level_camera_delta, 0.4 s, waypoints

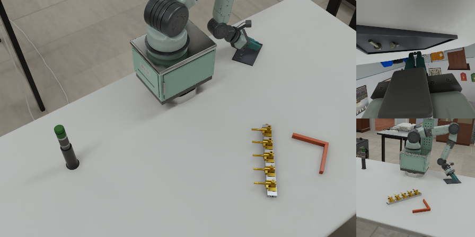R 342 1245 1376, 81 57 15, -18 0 98, 8. Camera 1276, 0 79 61, 100 0 0

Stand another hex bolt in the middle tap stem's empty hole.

R520457444506527504492
